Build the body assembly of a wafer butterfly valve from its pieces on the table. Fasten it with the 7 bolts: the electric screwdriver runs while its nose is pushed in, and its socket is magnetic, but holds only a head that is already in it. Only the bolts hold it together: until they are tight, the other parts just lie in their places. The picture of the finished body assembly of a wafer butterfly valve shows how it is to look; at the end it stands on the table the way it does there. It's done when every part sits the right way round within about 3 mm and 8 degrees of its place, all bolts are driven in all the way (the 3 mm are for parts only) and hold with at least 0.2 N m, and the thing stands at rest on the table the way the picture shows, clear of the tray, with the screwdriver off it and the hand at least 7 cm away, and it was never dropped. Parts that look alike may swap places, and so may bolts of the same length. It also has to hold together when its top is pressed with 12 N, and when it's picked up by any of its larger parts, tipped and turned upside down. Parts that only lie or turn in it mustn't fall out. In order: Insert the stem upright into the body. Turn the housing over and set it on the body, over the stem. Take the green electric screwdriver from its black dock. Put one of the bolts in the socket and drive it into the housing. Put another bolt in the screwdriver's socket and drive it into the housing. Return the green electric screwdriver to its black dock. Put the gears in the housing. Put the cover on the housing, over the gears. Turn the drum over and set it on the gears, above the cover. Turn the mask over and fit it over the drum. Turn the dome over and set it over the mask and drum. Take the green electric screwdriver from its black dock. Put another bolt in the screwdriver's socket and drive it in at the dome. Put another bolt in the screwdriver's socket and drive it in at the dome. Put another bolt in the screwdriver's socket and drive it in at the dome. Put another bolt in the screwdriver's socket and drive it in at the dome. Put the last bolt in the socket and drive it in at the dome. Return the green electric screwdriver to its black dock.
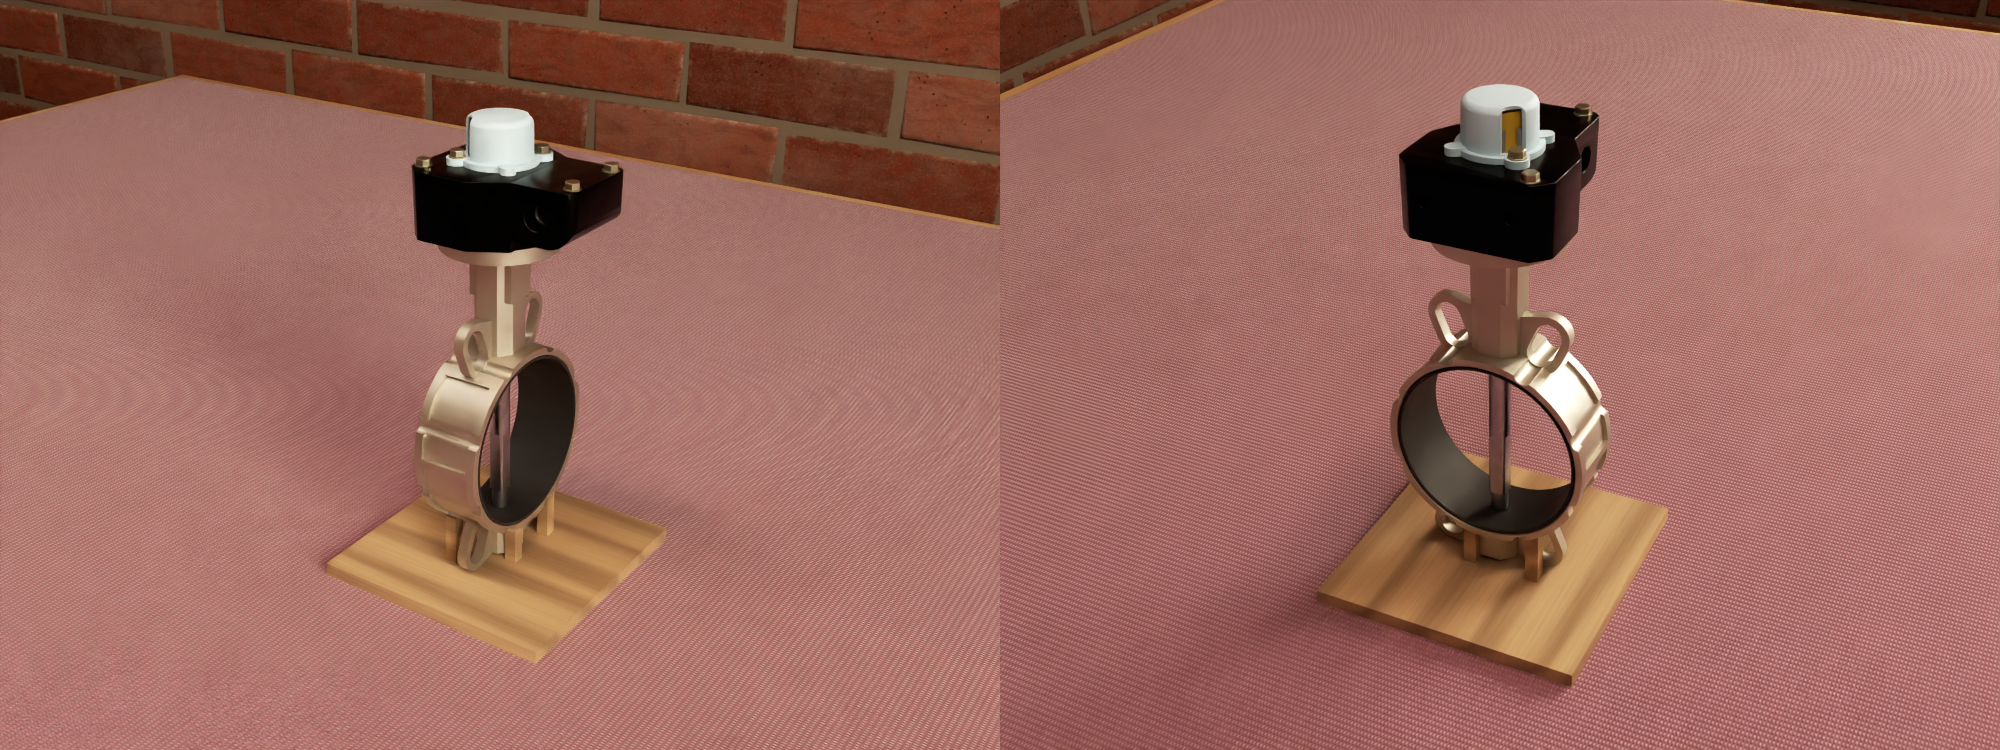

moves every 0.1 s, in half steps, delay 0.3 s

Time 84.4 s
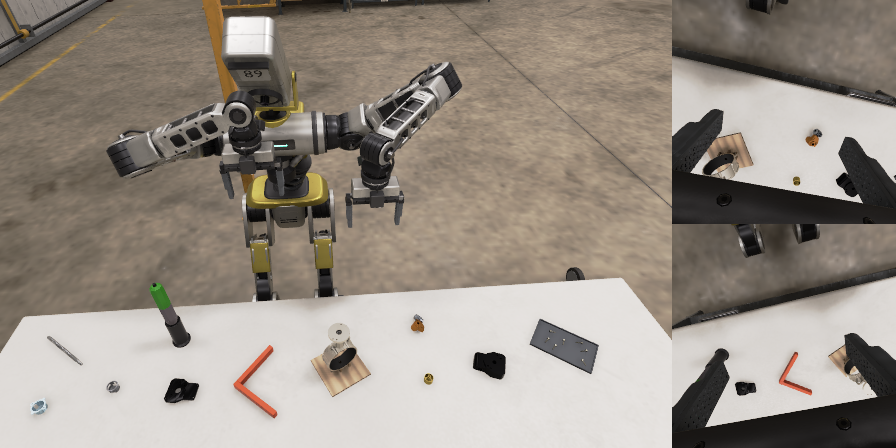C541 R447645445500600499600500506110e380617446 L519670446500600500600500506110e563601501

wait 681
L502500499
L505498494494500499500
L510494490492500499500
L514490485487500500500
L517488480483500498500
L522486476479500498500e509502526
L525482474476502498500
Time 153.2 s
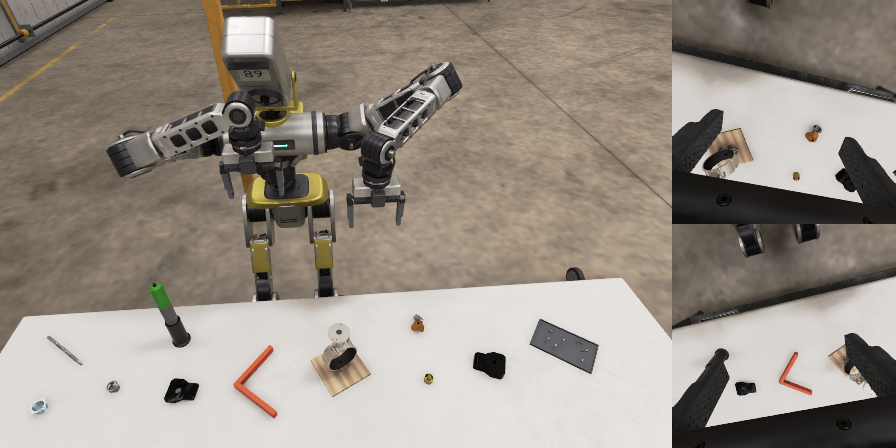C541 R447645445500600499600500506110e380617446 L520670445500600497600500506110e563601502

L527476470473502497500
L531472467468502497500e516512535
L533466463465502496500
L531460462462504496500e516522538
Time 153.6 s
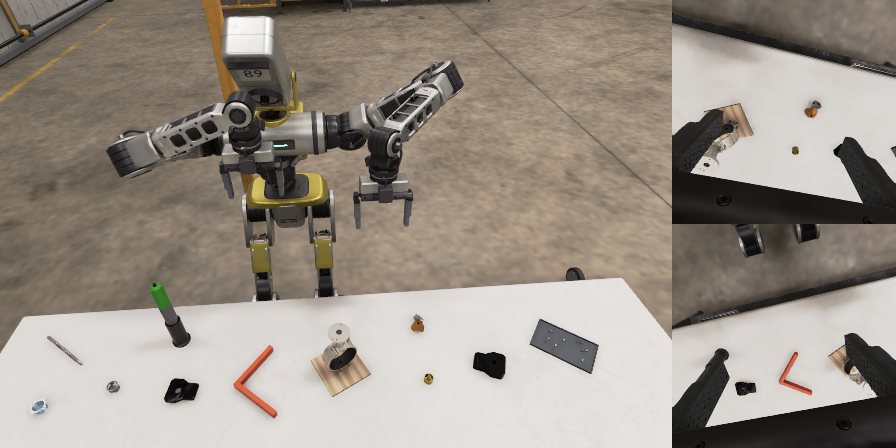C541 R447645445500600499600500506110e380617446 L525666439502598479600499506110e567603509

L531456462459506495500
L528448464457508492500e517530540
L525440464454508492500
L521432465451510491500e518538534
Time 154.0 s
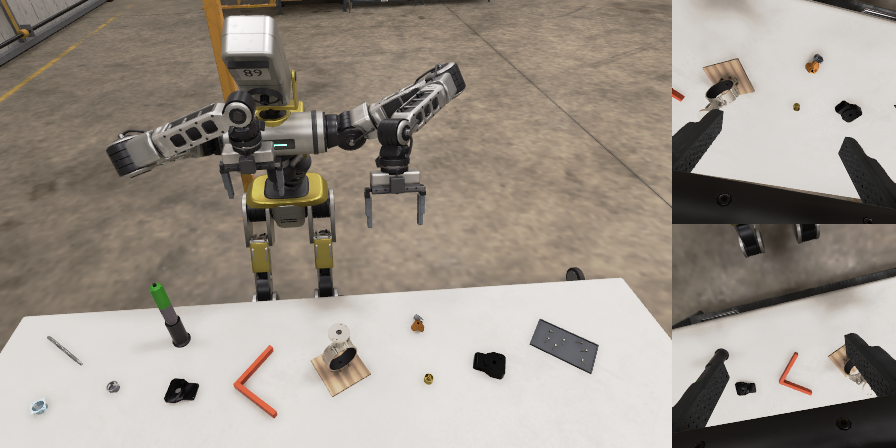C541 R447645445500600499600500506110e380617446 L531659432503590457600498504110e570606515

L515428466450512493500e518542531
L506420471448514491500e518548524
L498416477446516488500e516554518
L489414481444522482500e516558511
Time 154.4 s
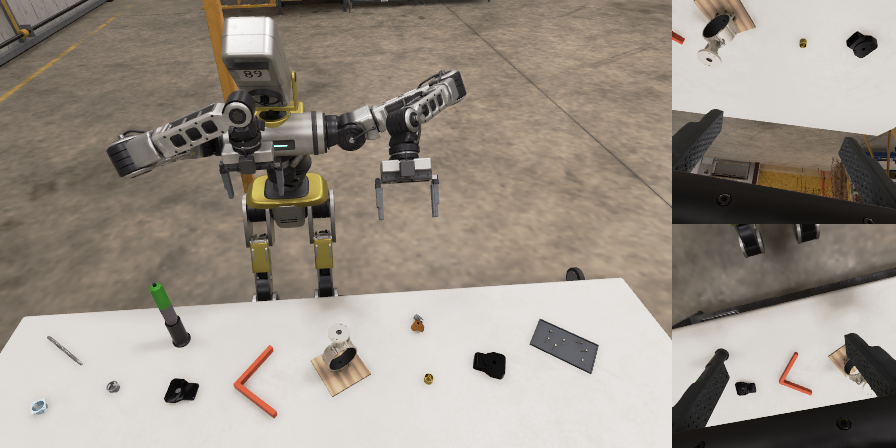C541 R447645445501600499600500506110e380617446 L537646423504570428600493499110e574614524

L479424481445530466500e512556503
L472450479450536450500e510548497
L467476479455538436500e508540494
L461484484455538429500e507534492
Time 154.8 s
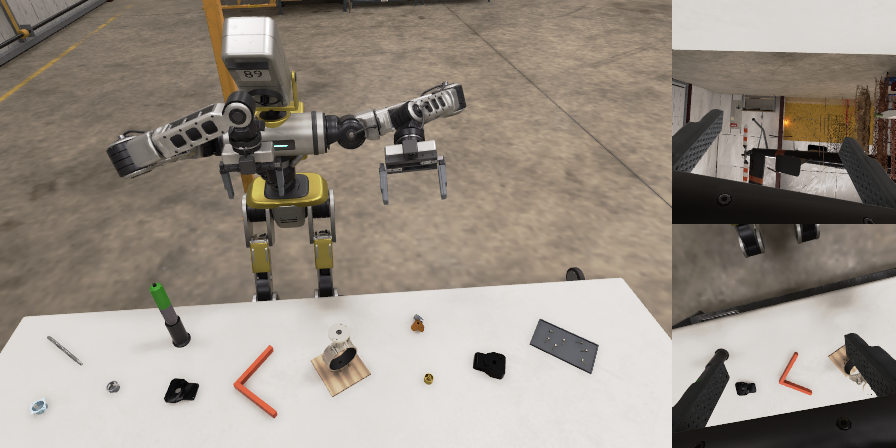C541 R447645445500600499600500506110e380617446 L537628418497535407598481490110e577626528

L451478491447536425500e505536486
L441456504433536420500
L427438519420534420500
L416438535414532422500
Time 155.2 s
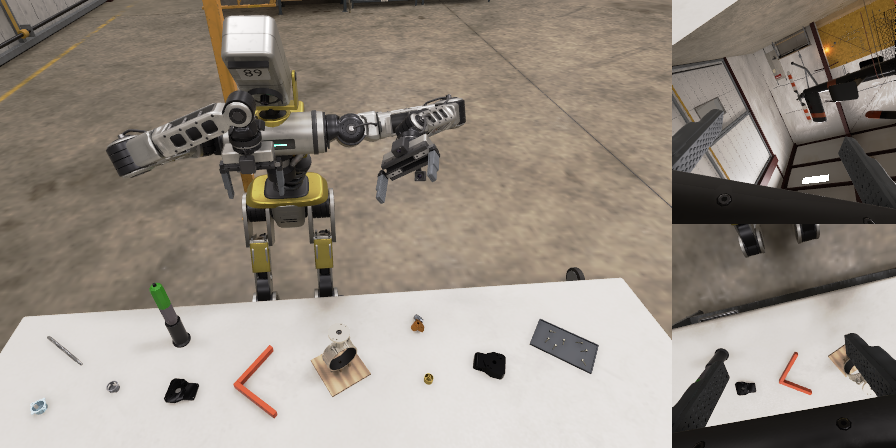C541 R447645445500600499600500506110e380617446 L528619414475502403568429481110e579637526

L407452546413532423500
L400470557412530421500e498520457
Re500500500 L396490565409530421500e497506455
L400514569407530425500
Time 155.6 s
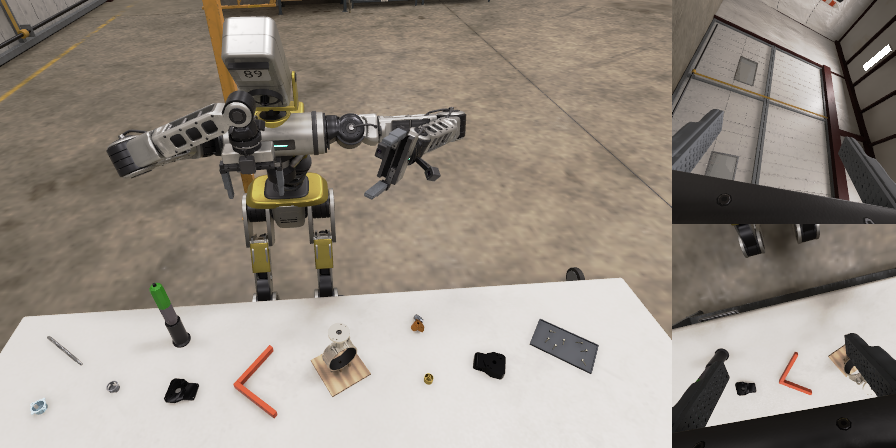C541 R447645445500600499600500506110e380617446 L514609418448475418520404517110e580643521

L395536580396536417500e493498448
L412556573404536424500e491484452
L432574566412538428500e491482457
Re501508502 L448588558416540430500e489480456
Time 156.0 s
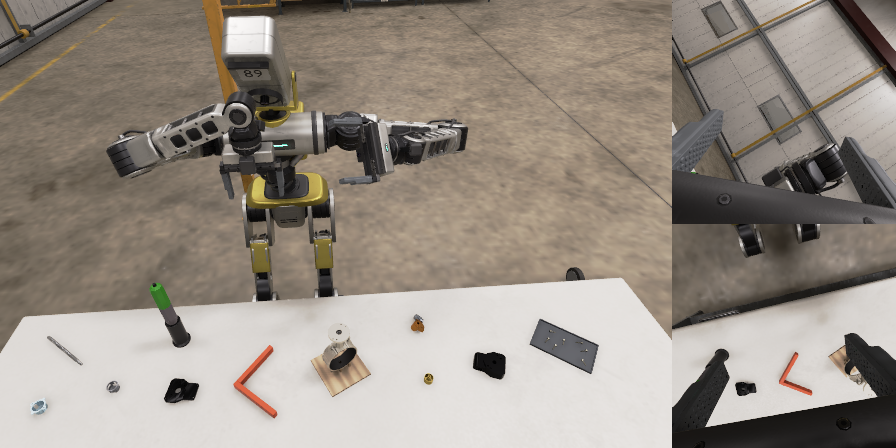C541 R447645445500600499600500506110e380617446 L493606431417471453481436574110e579647512

L467598547420542432500e489474461
Re504508505 L486600535424544434500e487472462
L503598525431546437500e485464466
L522594513438544436500e486466471
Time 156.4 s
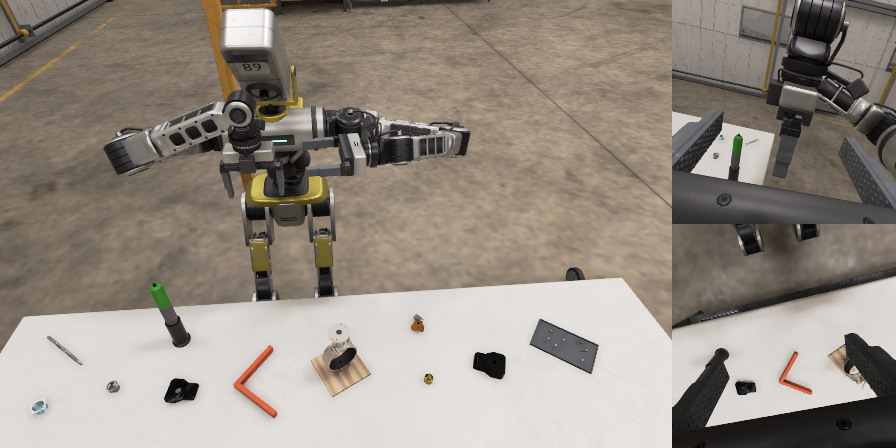C541 R447645445501600499600500506110e380616446 L477622446401504491491510599110e577642502

L536584505446544438500e487460475
L549576499453544440500e486460481
L558564492460542443500e485462484
L565548487467538445500e486462488
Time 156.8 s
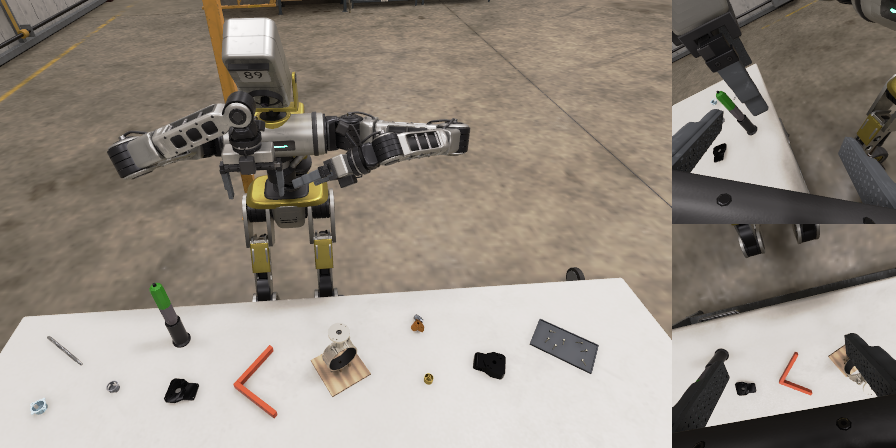C541 R447645445500600499600500506110e380617446 L477643452414551508539553576110e574636494

L566536486472534449500
L565526484478530454500e487468492
L562516484483526458500
L558508484487522460500e488470497
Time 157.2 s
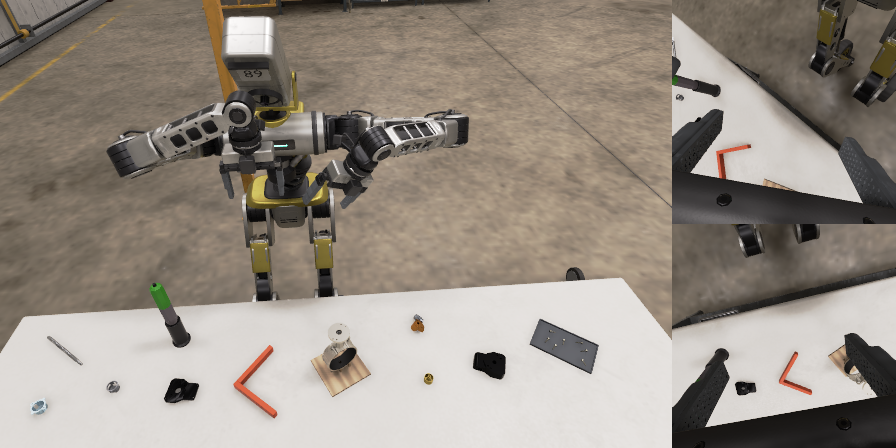C541 R447645445500600499600500506110e380617446 L491659450452588508583542536110e571626490

L550502487492518466500
L543498491493514473500e493478500
L536496491493510478500
L526496495497508482500
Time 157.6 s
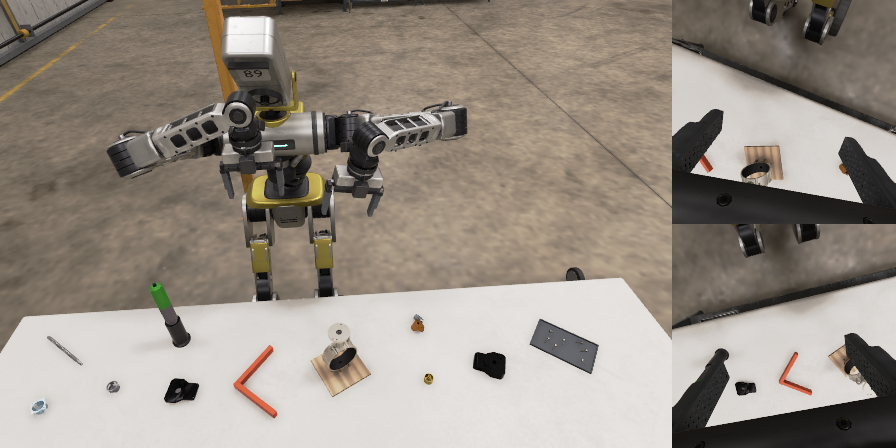C541 R447645445500600499600500506110e380617446 L503662447480598504597519517110e569621490

L515498496499506488500
L508500497
hold
hold
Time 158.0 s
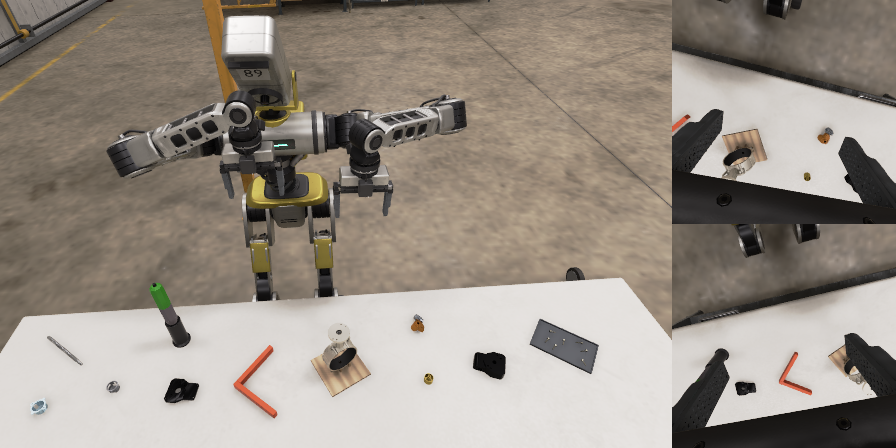C541 R447645445500600499600500506110e380617446 L511661445497600500600503507110e568618490

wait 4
B500500501
R503500500 L502500503500498500500 B500500507
R510500500500496500500 L509500508500496500500 B500500514
R513500500 L512498509 B500500513
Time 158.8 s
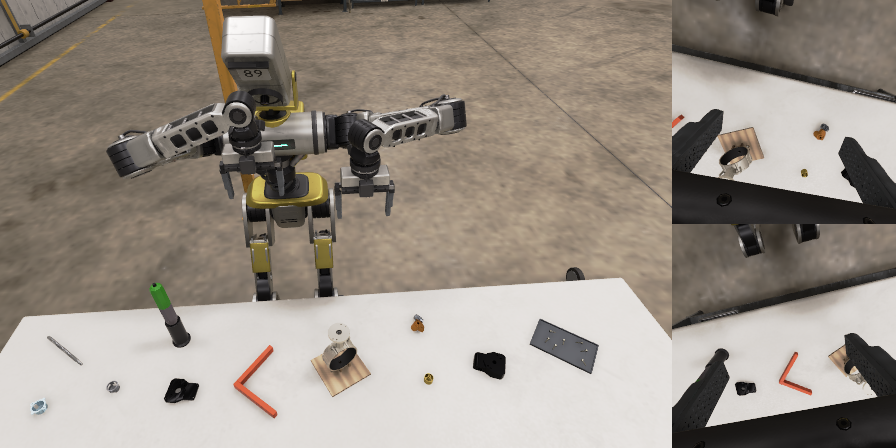C541 R447645445500600499600500506110e380617446 L512661444500600500600500506110e567618490

R506500501 L504498502 B504500505
R492500499500502500500 L492500493500502500500 B517500500
R486502495500504500500 L489502488 B533500499
L493504488500502500500 B545500500
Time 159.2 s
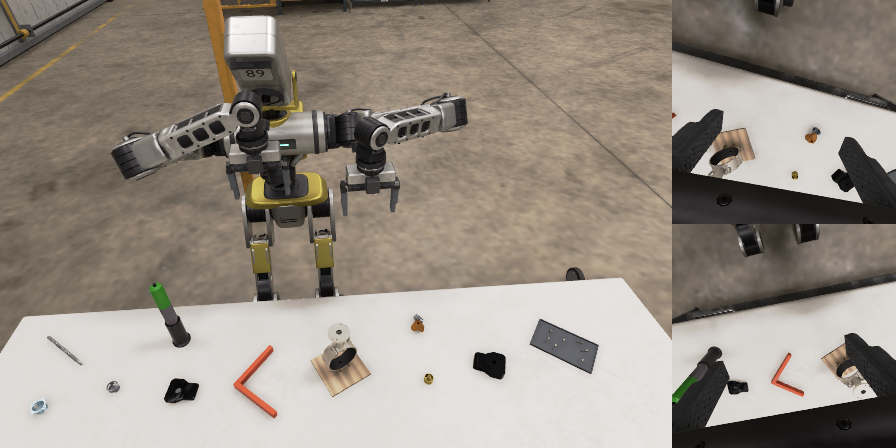C541 R452645445500600499599500511110e384617444 L516661448500600500599500511110e570618495

R499502496 B549500500
B545500500
B533500500
B516500500
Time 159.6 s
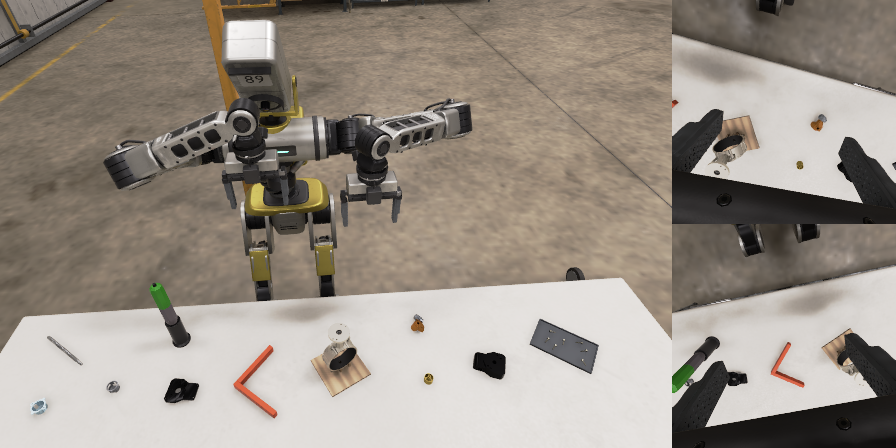C541 R451645433500600499600500509110e384617432 L516661434500600500600500510110e570618481

R499498506 L498498504500500500500 B503500496
R493498508500502500500 L494496502500502500500e493490498 B498500489
R488500501500504500500 L490498493500504500500 B498500486
R490500497 L491500492
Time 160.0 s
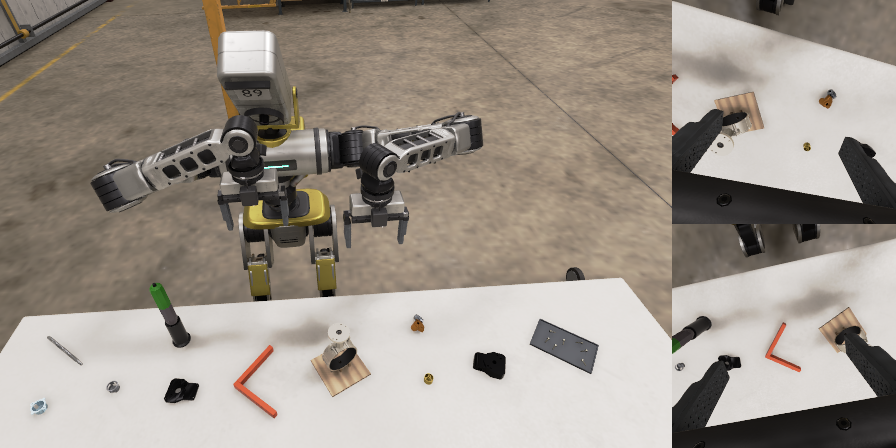C541 R453645417500600499600500509110e385617417 L517662418500600500600500510110e571618466

R502500499 L500502500500500500500
R510500500500498500500 L510500507500498500500
R510500500500496500500 L512500506500498500500
L504500502500498500500
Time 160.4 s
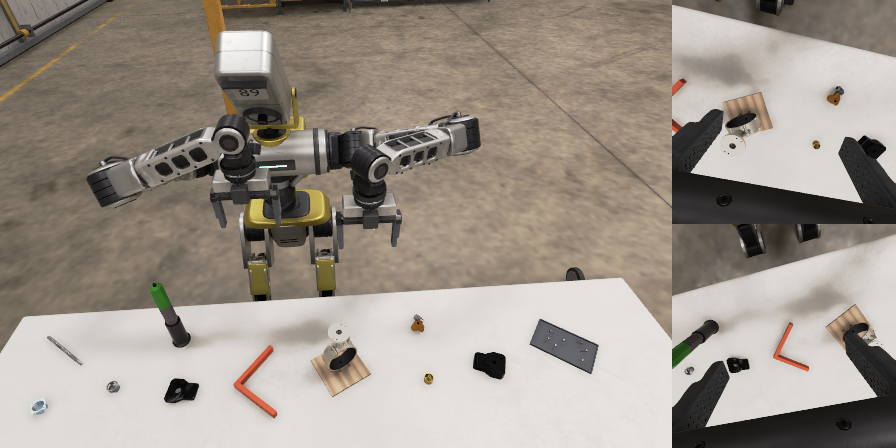C541 R448645419500600499600500505110e381617420 L513661417500600500600500505110e569616462

hold
hold
hold
hold
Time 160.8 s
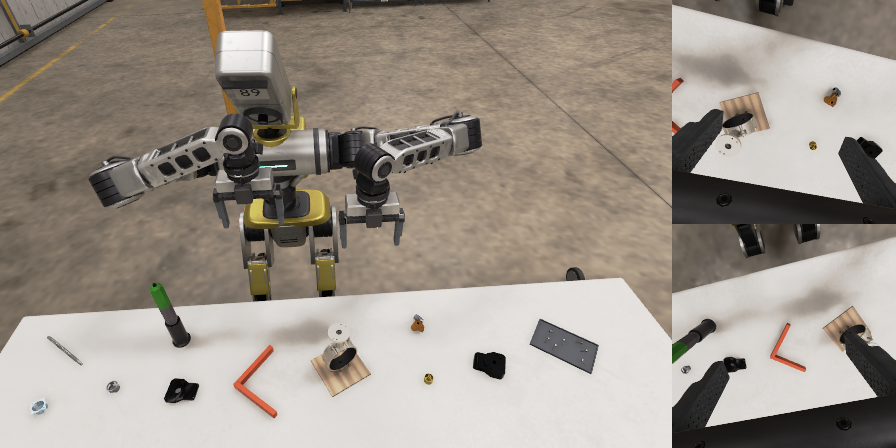C541 R450645419500600499600500507110e383617419 L515661418500600500600500506110e570617463

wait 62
R493502500500506500500
R478504504500520500500e468478517
R459510505500536500494e442460533
R443512507500550500500e429462542
R436516510500558500492
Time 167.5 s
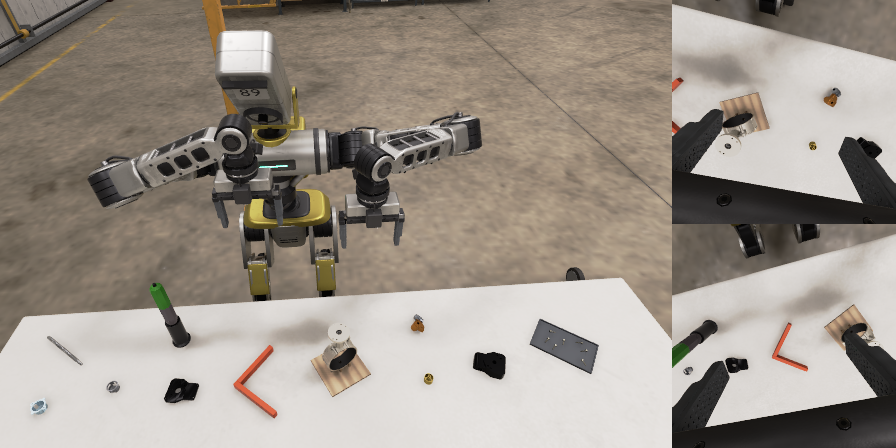C541 R448646419500600499600500500110e380616421 L515661418500600500600500506110e570617463

R431518511500562500500
R428518511500564500496
R427516509500564500500e429508542
R428516511500564500496
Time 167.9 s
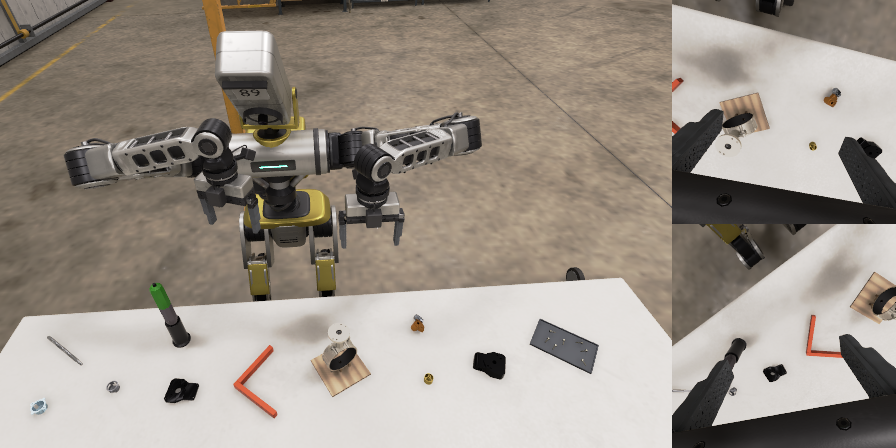C541 R436648421500600499594499465101e368611427 L515661418500600500600500506110e570617463

R430518512500566500500
R428518511501566502496
R428516511501564502500
R428516511500564500497
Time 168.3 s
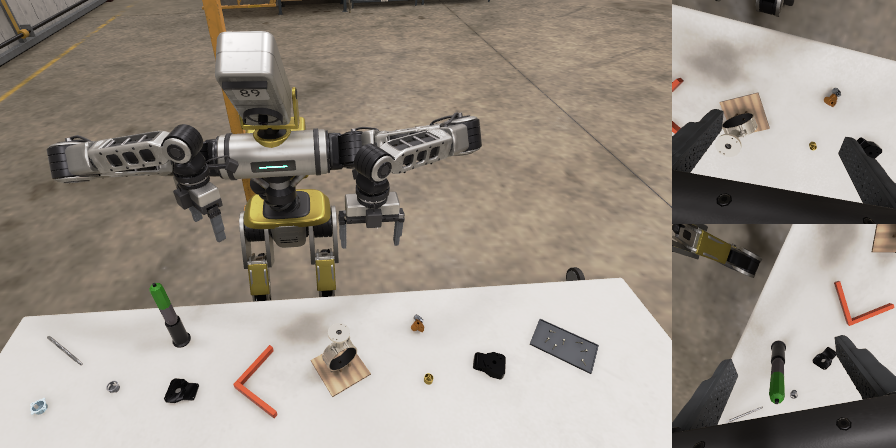C541 R420652423500600498565498424093e353613436 L515661418499600500600500506110e570617463

R428516511500564500500e448526558
R428518511500564500496
R428516511500564500500
R428516511501564502496
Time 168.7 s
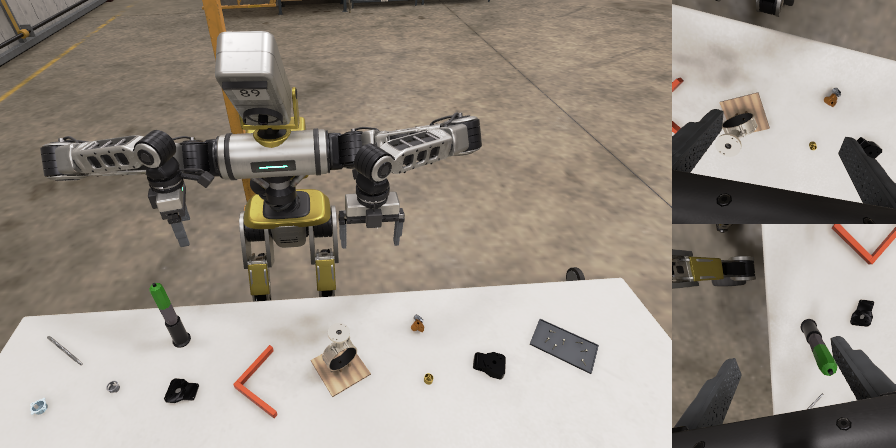C541 R402657426500600498515498401086e337621450 L514661418500600500600500506110e570617463

R428518511501564502500
R427518509501566502496
R427518509500566500500
R429520505500564500497
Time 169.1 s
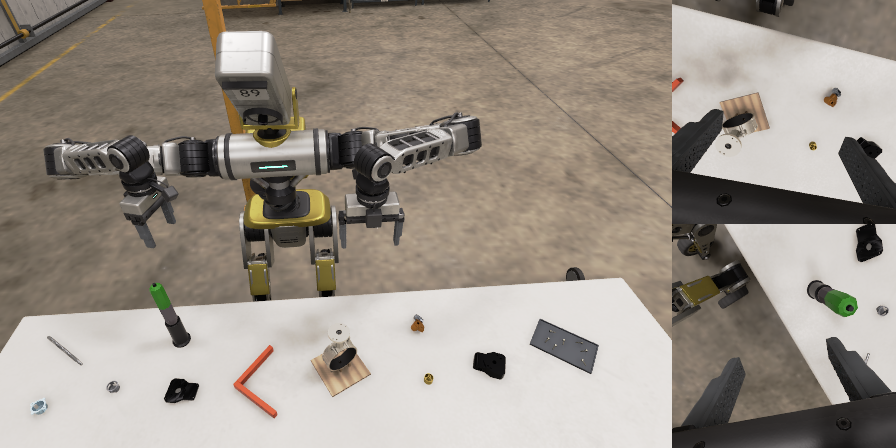C541 R388660428500600499472499404078e330627460 L515661418500600500600500506110e570617463

R434524502501564502500
R435528496501564502496
R436532490500564503500
R438536486500564503496
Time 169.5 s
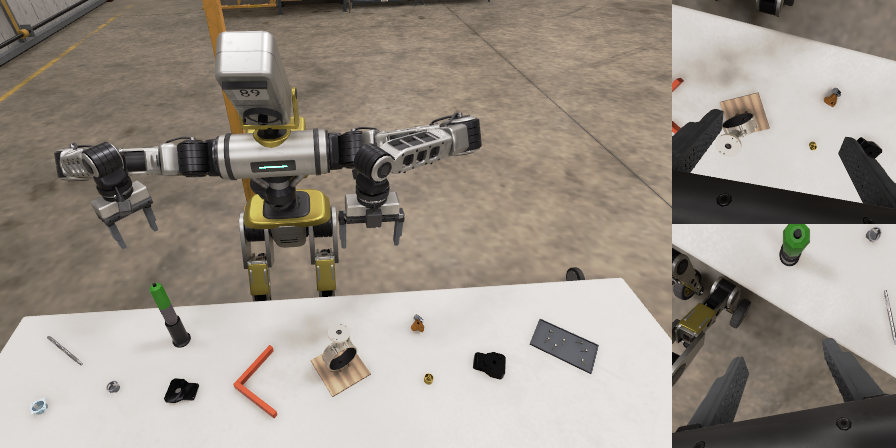C541 R372664429500600499429499430071e324638473 L514661418500600500600500506110e570617463

R440538482500564500500
R440538480500564500496
R440538480498564501500
R440540482498564501496e501518519
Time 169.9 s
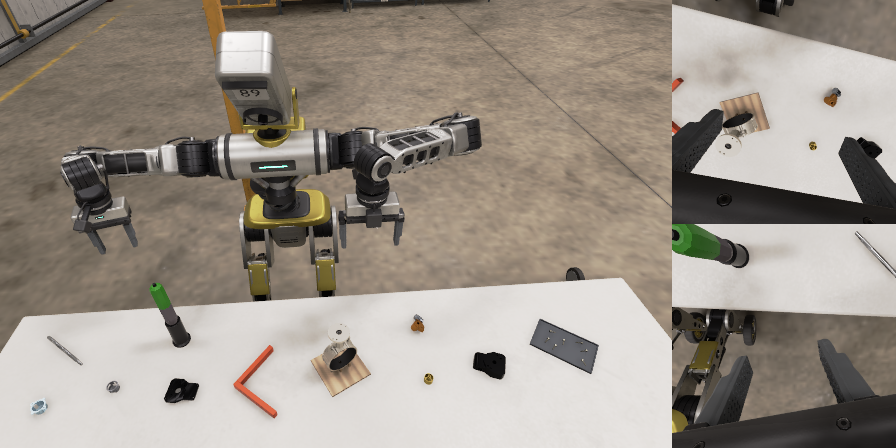C541 R357673426499600499402499478063e323645484 L515661418500600500600500506110e570617463

R440540482500564500500
R441538481498564501497
R440540482500564503500
R440540482500564500496
